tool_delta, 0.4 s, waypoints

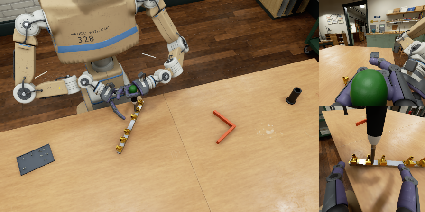R -144 1081 786, 84 47 -27, -31 0 -95, 126, tips 0 -75 146, 0 74 146. L -174 950 733, -84 1 -55, -55 -1 84, 0, tips 0 2 140, 0 19 70. Base. Camera 1131, 1 81 59, 100 -1 0

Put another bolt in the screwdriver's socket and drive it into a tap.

R501499500t500500500i500500500 L494500500500500499500t500494498i499470450 B500499500
